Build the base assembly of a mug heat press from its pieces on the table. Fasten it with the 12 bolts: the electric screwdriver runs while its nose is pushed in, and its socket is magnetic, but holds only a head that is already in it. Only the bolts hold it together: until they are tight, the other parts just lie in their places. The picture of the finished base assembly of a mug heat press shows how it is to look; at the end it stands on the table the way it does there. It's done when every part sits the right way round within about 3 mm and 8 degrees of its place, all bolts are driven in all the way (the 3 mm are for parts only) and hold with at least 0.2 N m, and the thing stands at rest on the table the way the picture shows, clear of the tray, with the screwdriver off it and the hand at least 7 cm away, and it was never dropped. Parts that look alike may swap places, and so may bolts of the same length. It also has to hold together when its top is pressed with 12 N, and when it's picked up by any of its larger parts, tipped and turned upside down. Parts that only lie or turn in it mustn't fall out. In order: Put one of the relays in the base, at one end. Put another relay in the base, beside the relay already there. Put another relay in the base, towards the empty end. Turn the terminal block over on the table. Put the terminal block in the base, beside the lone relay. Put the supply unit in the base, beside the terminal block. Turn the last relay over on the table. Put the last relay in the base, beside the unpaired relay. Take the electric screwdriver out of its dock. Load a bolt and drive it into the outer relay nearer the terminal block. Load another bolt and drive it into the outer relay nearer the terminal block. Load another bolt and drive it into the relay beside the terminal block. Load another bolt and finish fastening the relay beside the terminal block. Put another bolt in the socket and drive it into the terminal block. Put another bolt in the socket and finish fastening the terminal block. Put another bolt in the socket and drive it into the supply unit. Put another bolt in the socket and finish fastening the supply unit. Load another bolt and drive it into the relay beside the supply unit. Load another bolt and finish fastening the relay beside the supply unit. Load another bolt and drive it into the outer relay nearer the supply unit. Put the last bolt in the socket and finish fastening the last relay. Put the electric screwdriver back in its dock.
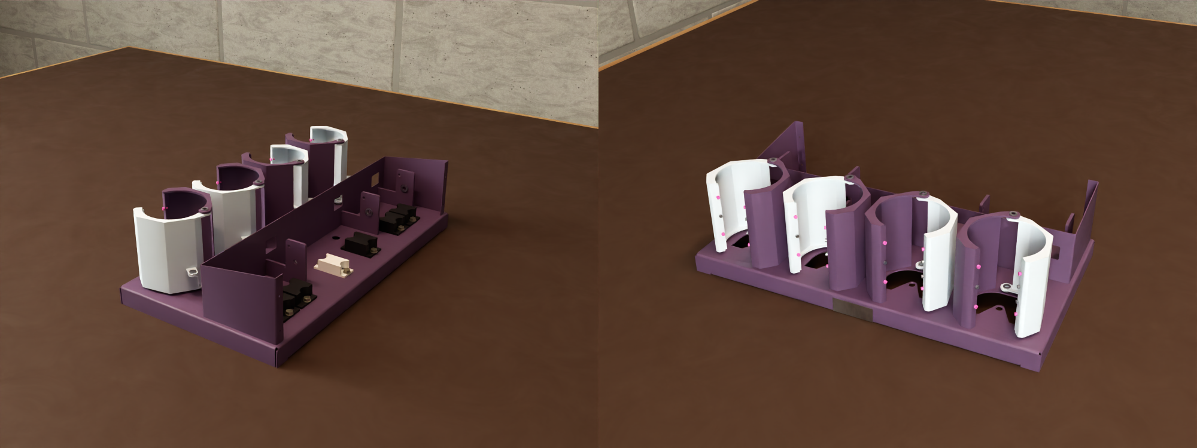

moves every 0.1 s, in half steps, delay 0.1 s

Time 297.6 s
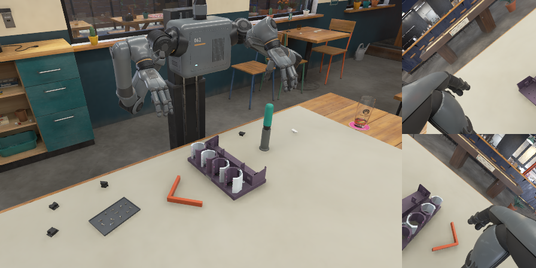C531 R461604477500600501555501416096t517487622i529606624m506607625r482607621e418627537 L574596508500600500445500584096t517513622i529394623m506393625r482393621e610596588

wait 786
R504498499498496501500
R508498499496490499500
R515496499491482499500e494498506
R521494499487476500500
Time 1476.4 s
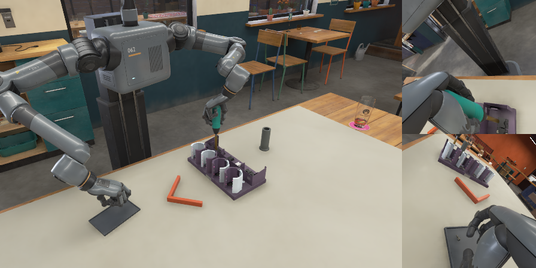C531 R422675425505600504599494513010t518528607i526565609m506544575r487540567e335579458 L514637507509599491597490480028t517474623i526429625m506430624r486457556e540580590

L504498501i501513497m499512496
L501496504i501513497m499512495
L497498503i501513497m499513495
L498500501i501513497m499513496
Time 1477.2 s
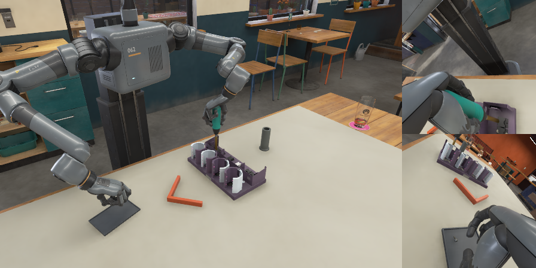C531 R423674424505600504599494513010t518528607i526565609m506544575r487540567e335578458 L514638506509599491597490480028t517474623i526429625m506430624r486457556e540581589

Li501513497m499512495
Li501513497m499512496
Li501513497m499512496
Li501513497m499512496
Li501513497m499513496
Li501513497m499513496
Li501513497m499513495
Li501513497m499513495
Li501513497m499513495
Li501513497m499512496
Li501513497m499512496
Li501513497m499512495
Li501513497m499512495
Li501513497m499512495
Li501513497m499512496
Li501513497m499512496
Li501513497m499512496
Li501513497m499513496
Li501513497m499513496
Li501513497m499513496
Li501513497m499513495
Li501513497m499513495
Li501513497m499513495
Li501513497m499512495
Li501513497m499512495
Li501513497m499512496
Li501513497m499512496
Li501513497m499512496
Li501513497m499513496
Li501513497m499513496
Li501513497m499513495
Li501513497m499513495
Li501513497m499513495
Li501513497m499512495
Li501513497m499512495
Li501513497m499512496
Li501513497m499512496
Li501513497m499512496
Li501513497m499513496
Li501513497m499513496
Li501513497m499513495
Li501513497m499513495
Li501513497m499513495
Li501513497m499512495
Li501513497m499512495
Li501513497m499512496
Li501513497m499512496
Li501513497m499512496
Lt502474491i501513497m499513496
Li501513497m499513496
Li501513497m499513495
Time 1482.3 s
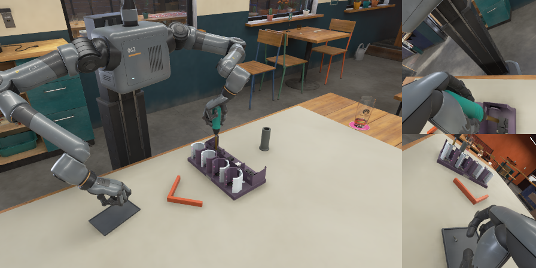C531 R423674424505600504599494513010t518528607i526565609m506544575r487540567e335578458 L514638506509599491597490480028t517474623i526429625m506430624r486457556e540581589

Li501513497m499513495
Li501513497m499513495
Li501513497m499513495
Li501513497m499513495
Li501513497m499513495
Li501513497m499512496
Li501513497m499512496
Li501513497m499513495
Li501513497m499513495
Li501513497m499513495
Li501513497m499512495
Li501513497m499512495
Li501513497m499512496
Li501513497m499513496
Li501513497m499513496
Li501513497m499513495
Li501513497m499513495
Li501513497m499513495
Li501513497m499513496
R503500503 Li501513497m499513496
R504502505 Li501513497m499513495
R504502505 Li501513497m499513495
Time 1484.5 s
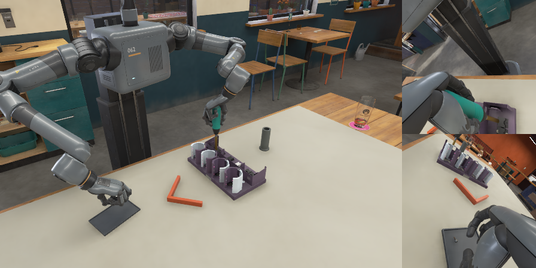C531 R423674425505600504599494513010t518528607i526565609m506544575r487540567e335578458 L514638506509599491597490480028t517474623i526430625m506430624r486457556e540581589

R503500503 Li501513497m499513495
R504500505 Li501513497m499513495
Li501513497m499513495
Li501513497m499513495
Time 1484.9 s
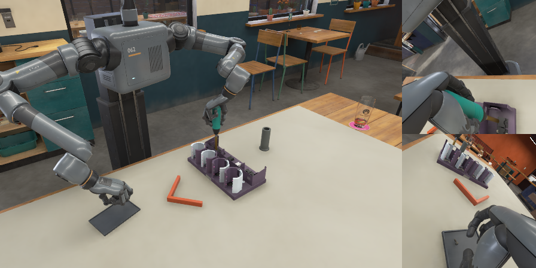C531 R424674426505600504599494513010t518528607i526565609m506544575r487540567e335579457 L514638506509599491597490480028t517474623i526430625m506430624r486457556e540581589

Li501513497m499513495
Li501513497m499513495
Li501513497m499513496
Li501513497m499513496
Li501513497m499513495
Li501513497m499513495
R501502502 Li501513497m499513495
R498506505 Lt503474491i501513497m499513495
R496512508 Li501513497m499513495
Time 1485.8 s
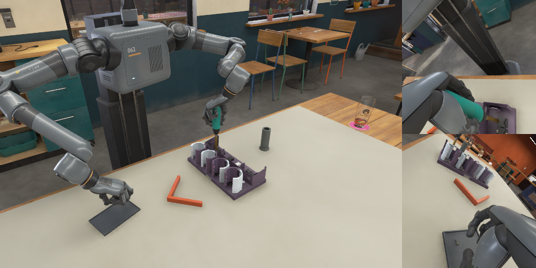C531 R424675426505600504599494513010t518528607i526565609m506544575r487540567e335579457 L514638506509599491597490480028t517474623i526430625m506430624r486457556e540581589

R495518510 Li501513497m499513495
R497520510 Li501513497m499512495
R496516508 Li501513497m499512495
R497512503 Li501513497m499512496
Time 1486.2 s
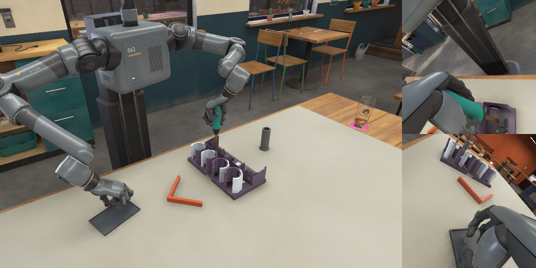C531 R423679428505600504599494513010t518528607i526565609m506544575r487540567e335581458 L514638506509599491597490480028t517474623i526430625m506430624r486457556e540581589

R496508499 Li501513497m499513496
R492502496 Li501513497m499513496
R490500495 Li501513497m499513495
R488500496 Li501513497m499513495
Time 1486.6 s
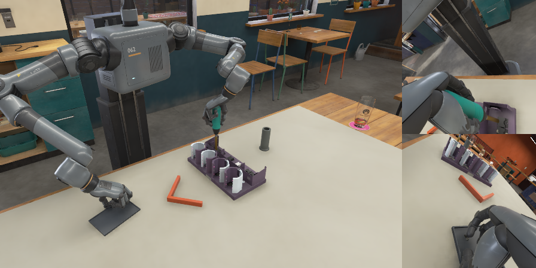C531 R422680428505600504599494513010t518528607i526565609m506544575r487540567e335582459 L514638506509599491597490480028t517474623i526429625m506430624r486457556e540581589

R489500498 Li501513497m499513495
R489500498 Li501513497m499513495
R489500498 Li501513497m499513495
R489500498 Li501513497m499512496
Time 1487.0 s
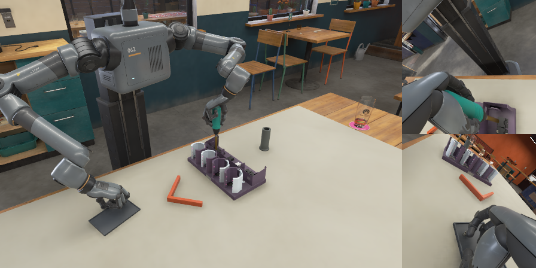C531 R420680427505600504599494513010t518528607i526565609m506544575r487540567e334581460 L514638506509599491597490480028t517474623i526430625m506430624r486457556e540581589

R490496497 Li501513497m499512496
R494490496 Li501513497m499513495
R499482496e498484494 Li501513497m499513495
R502476495 Li501513497m499513495e502494499
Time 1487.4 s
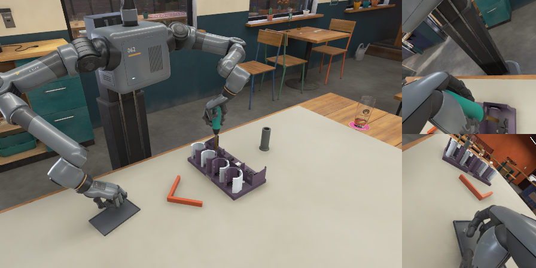C531 R418679426505600504599494513010t518528607i526565609m506544575r487540567e333581461 L514638506509599491597490480028t517474623i526430625m506430624r486457556e540581589

R504476494 Li501513497m499512496
R504480492 Li501513497m499512496
Li501513497m499513495
Li501513497m499513495
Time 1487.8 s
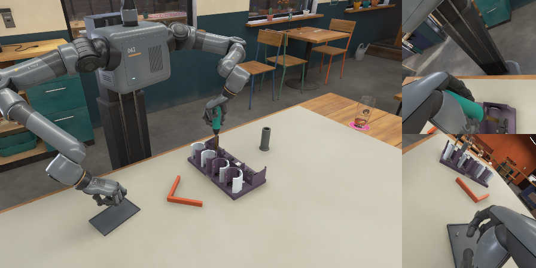C531 R419674425505600504599494513010t518528607i526565609m506544575r487540567e333577459 L514638506509599491597490480028t517474623i526429625m506430624r486457556e541580589

R502500499 Li501513497m499513495
Li501513497m499512496
Li501513497m499512496
Li501513497m499513495
Li501513497m499513495
Li501513497m499513495
Li501513497m499512496
Li501513497m499512496
Li501513497m499513495
Li501513497m499513495
Li501513497m499513495
Li501513497m499512496
Li501513497m499512496
Li501513497m499513495
Li501513497m499513495
Li501513497m499513495
Li501513497m499513496
Li501513497m499512496
Li501513497m499512495
Li501513497m499513495
Li501513497m499513495
Li501513497m499512496
Li501513497m499512496
Li501513497m499512496
Li501513497m499513495
Li501513497m499513495
Li501513497m499513495
Li501513497m499513496
Li501513497m499512496
Li501513497m499512495
Li501513497m499513495
Li501513497m499513495
Li501513497m499512496
Li501513497m499512496
Li501513497m499512496
Li501513497m499513495
Li501513497m499513495
Li501513497m499513495
Li501513497m499513496
Li501513497m499512496
Li501513497m499512496
Li501513497m499513495
Li501513497m499513495
Li501513497m499513495
Li501513497m499513495
Li501513497m499513496
Li501513497m499513496
Li501513497m499513495
Li501513497m499513495
Li501513497m499513495
Li501513497m499512495
Li501513497m499512495
Li501513497m499512496
Li501513497m499513496
Li501513497m499513496
Li501513497m499513495
Li501513497m499513495
Li501513497m499513495
Li501513497m499513495
Li501513497m499513495
Li501513497m499512495
Li501513497m499512496
Li501513497m499512496
Li501513497m499513496
Li501513497m499513495
Li501513497m499513495
Li501513497m499513495
Li501513497m499513496
R498496501502496499500t500504500i500496500 Li501513497m499513496
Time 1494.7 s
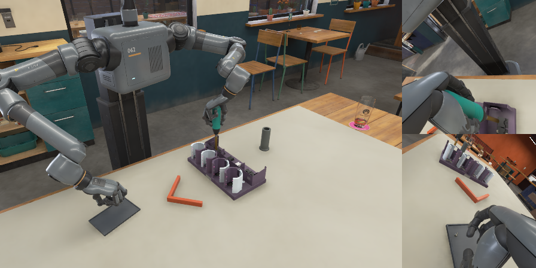C531 R419674425505600504599494513010t518528607i526565609m506544575r487540567e333577459 L514638506509599491597490480028t517474623i526429625m506430624r486457556e541580589

R500488500503490501500t500502499i500498499m500500499r500500499 Li501513497m499513495
R501478497504484501500t500503499i500498499m500500497r500500497 Li501513497m499513495
R501464497507472502500i500498499 Li501513497m499513495
R503452501509462501500m500500497r500500497 Li501513497m499512495
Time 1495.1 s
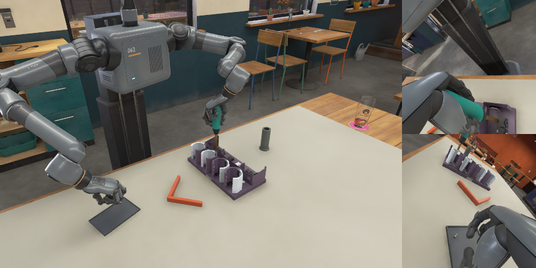C531 R419672424505600506598494520006t518530607i525562608m506544574r487540566e334577459 L514638506509599491597490480028t517474623i526430625m506430624r486457556e541580589

R508440506511452502500t500501500i500499500m500500497r500500497 Li501513497m499512495
R514442510513446506500t500501500i500499500m500500497 Li501513497m499512495
R520456516512442509500t500501500m500500497r500501498 Li501513497m499513496
R526480521512442509500t500502500i500499500 Li501513497m499513496
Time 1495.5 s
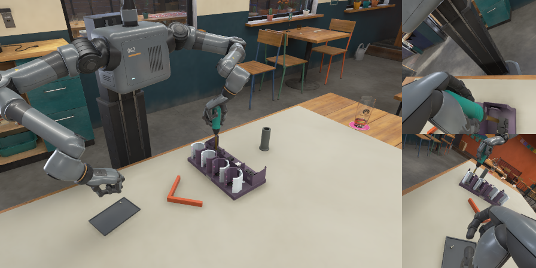C531 R420660426499599514586494551004t518532607i525561608m506544570r487540562e338577453 L514638506509599491597490480028t517474623i526429625m506430624r486457556e541580589

R529508524512442509500i500499500r500501499 Li501513497m499512496
R527534522510442511500i500499500m500500499r500501499 Li501513497m499513495
R519554517508442512500t500499501i500501501m500500506r500500506 Li501513497m499513495
R512562511506446511500r500500506 Li501513497m499513495
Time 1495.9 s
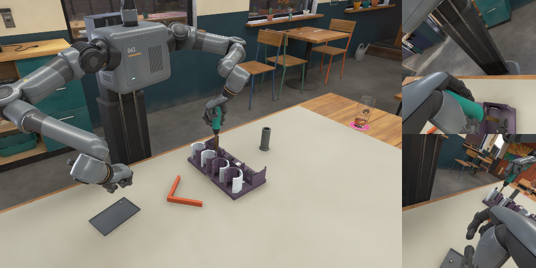C531 R426661431485597519556493582002t518533607i525559608m506544568r487541560e352587443 L514638506509599491597490480028t517474623i526429625m506430624r486457556e541580589

R506560506503454509500m500500506r500499505 Li501513497m499513495
R503548503501462508500 Li501513497m499513496
R501532504500474506500 Li501513497m499513496
R501520502499484504500 Li501513497m499513495
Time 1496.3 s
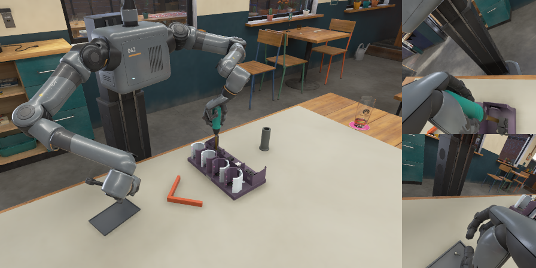C531 R427674432472595514524493597003t518532607i525561609m506544574r487540566e366599440 L514638506509599491597490480028t517474623i526429625m506430624r486457556e541580589

Li501513497m499513495
Li501513497m499513495
Li501513497m499513495
Li501513497m499513495
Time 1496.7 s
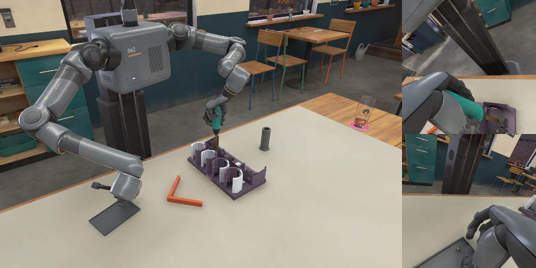C531 R427676432469594512517493598003t518532607i525561609m506544575r487540566e370601439 L514638506509599491597490480028t517474623i526429625m506430624r486457556e541580589

Li501513497m499512495
Li501513497m499512495
Li501513497m499512496
Li501513497m499513496
R496504501 Li501513497m499513496
R492510501 Li501513497m499513495
R489516500 Li501513497m499513495
R489522498 Li501513497m499513495
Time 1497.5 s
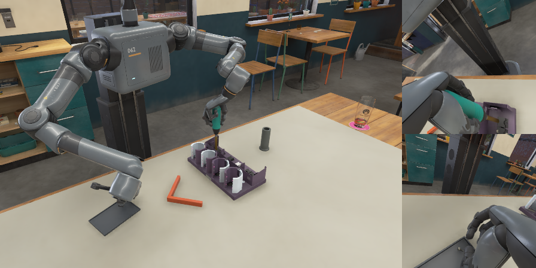C531 R426677432469594512517493598003t518532607i525561609m506544575r487540566e369601439 L514638506509599491597490480028t517474623i526429625m506430624r486457556e541580589

R491520499 Li501513497m499513495
R496516499 Li501513497m499513495
R500510500 Li501513497m499513495
Rt499499501 Li501513497m499512496
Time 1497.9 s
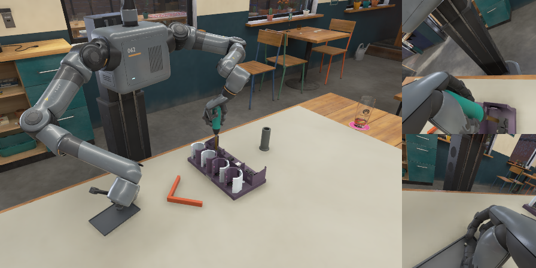C531 R424681432469594512517493598003t518533607i525561609m506544575r487540566e369602440 L514638506509599491597490480028t517474623i526430625m506430624r486457556e541580589

Li501513497m499512496
R498506501t498500501i500499500 Li501513497m499513495
Rt499504501i500495500 Li501513497m499513495
Rt499503501 Li501513497m499513495
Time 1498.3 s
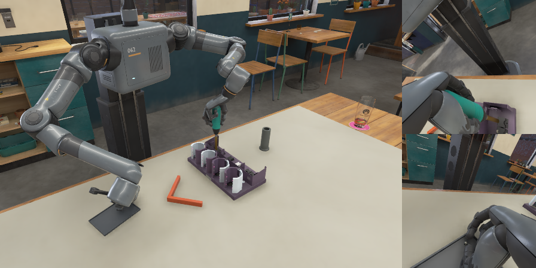C531 R425681432469594512517494598002t518533606i525560609m506544575r487540566e370602440 L514638506509599491597490480028t517474623i526429625m506430624r486457556e541580589

Ri500495500 Li501513497m499513495
Rt499502501i500495500 Li501513497m499512496
R499506504i500495500 Li501513497m499512496
Ri500496500 Li501513497m499513495
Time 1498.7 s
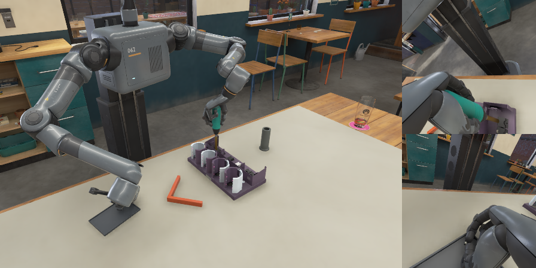C531 R425681432469594512517494598000t519537606i525554609m506544575r487540566e370602440 L514638506509599491597490480028t517474623i526429625m506430624r486457556e541580589

Rt499502502 Li501513497m499513495
Rt499499501i500498499 Li501513497m499513495
R499506503t499500500i500498498m500500497r500500498 Li501513497m499513495
Rt499501500i500496498r500500497 Li501513497m499512496
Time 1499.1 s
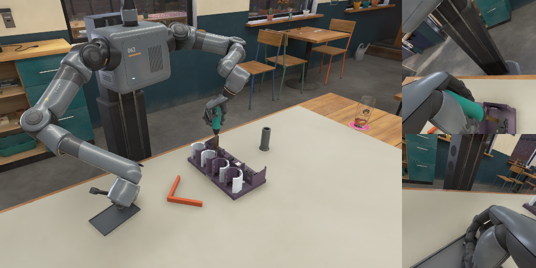C531 R425681432469594512517494598000t519538606i524552609m506544575r487540566e370602440 L514638506509599491597490480028t517474623i526430625m506430624r486457556e541580589

Rm500500497 Li501513497m499512496
Rm500500497r500500497 Li501513497m499513495
Rm500500497r500500497 Li501513497m499513495
Rm500500497 Li501513497m499513495
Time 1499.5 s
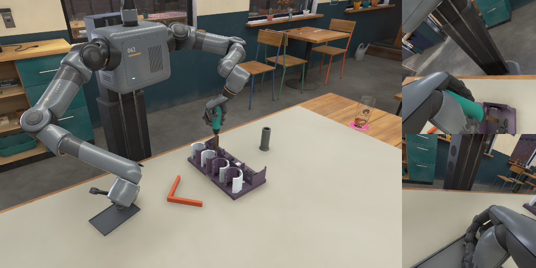C531 R425681432469594512517494598000t518537606i524551609m506544570r487540563e370602440 L514638506509599491597490480028t517474623i526429625m506430624r486457556e541580589

Rr500501498 Li501513497m499513496
Li501513497m499512496
Rm500500499 Li501513497m499512495
Li501513497m499513495
Li501513497m499513495
Li501513497m499512496
Li501513497m499512496
R501502502 Li501513497m499512496
R501498502 Li501513497m499513495
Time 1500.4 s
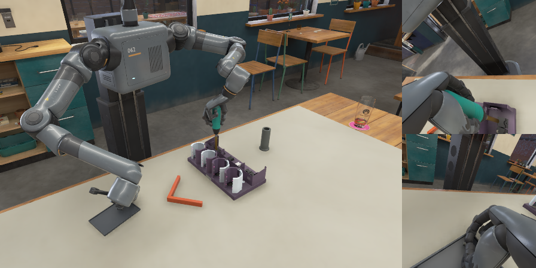C531 R425681432469594512517494598000t518537606i524551609m506544568r487541560e370602440 L514638506509599491597490480028t517474623i526429625m506430624r486457556e541580589

R498496501 Li501513497m499513495
R498490501t500502500 Li501513497m499513495
R500484500i500498499 Lt502474491i501513497m499513496
R500484500 Li501513497m499513496
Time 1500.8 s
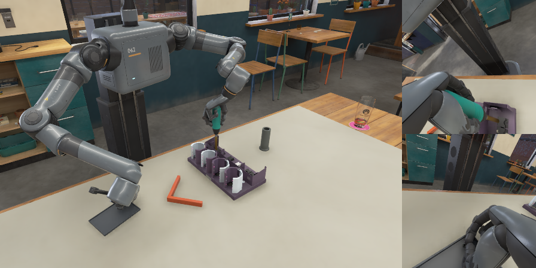C531 R424680432469594512517493598000t517538607i524550609m506544568r487541560e369602440 L514638506509599491597490480028t517474623i526429625m506430624r486457556e541580589

R498488501i500497498 Li501513497m499513495
R498492501t501502499 Li501513497m499513495
Li501513497m499513495
Li501513497m499513495
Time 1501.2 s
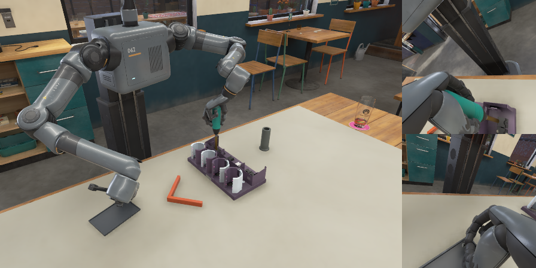C531 R424678432469594512517493598000t517538607i524550609m506544568r487541560e368600440 L514638506509599491597490480028t517474623i526430625m506430624r486457556e541580589

Li501513497m499513495
Li501513497m499513495
Li501513497m499513495
Li501513497m499513495
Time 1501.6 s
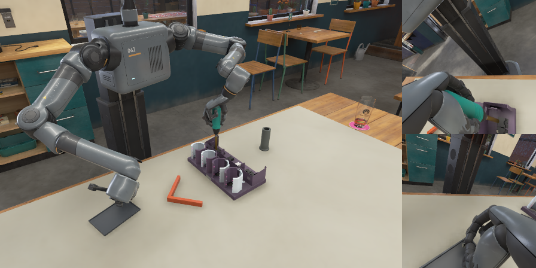C531 R424678432469594512517493598000t518538607i524550609m506544568r487541560e368600440 L514638506509599491597490480028t517474623i526430625m506430624r486457556e541580589

Ri500498499 Li501513497m499513495
Li501513497m499513495
Li501513497m499513495
Li501513497m499513495
Lt503474491i501513497m499513495
Li501513497m499513495
Li501513497m499513495
Li501513497m499512495
Li501513497m499512495
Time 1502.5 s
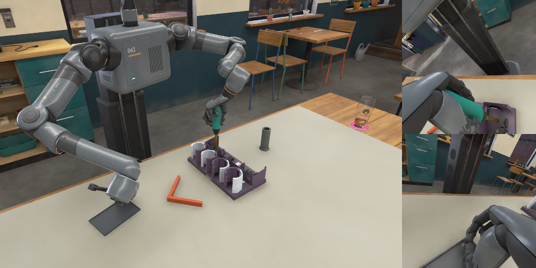C531 R424678432469594512517493598000t518538607i524549609m506544568r487541560e368600440 L514638506509599491597490480028t517474623i526429625m506430624r486457556e541580589

Li501513497m499512496
Rt501503499 Li501513497m499513496
Li501513497m499513496
Li501513497m499513495
Li501513497m499513495
Li501513497m499513495
Li501513497m499513495
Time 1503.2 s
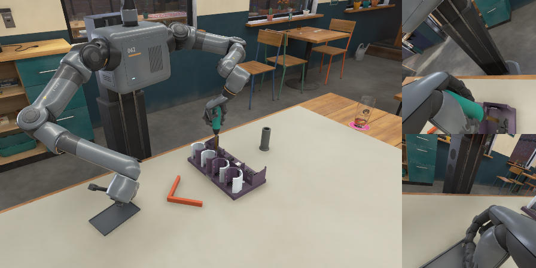C531 R424678432469594512517493598000t518538607i524550609m506544568r487541560e368600440 L514638506509599491597490480028t517474623i526429625m506430624r486457556e541580589

Li501513497m499513495
Li501513497m499513495
Li501513497m499512496
Li501513497m499512496
Li501513497m499513495
Li501513497m499513495
Li501513497m499513495
Li501513497m499513496
Li501513497m499513496
Li501513497m499513495
R504496499501502502500 Li501513497m499513495
R508492497499508503500 L498500501i501513497m499513495
R517486494496516508500 L498502501i501513497m499512495
R526482489494524513500 L500504500i501513497m499512495
R539478484493530515500 L501508502i501513497m499512496
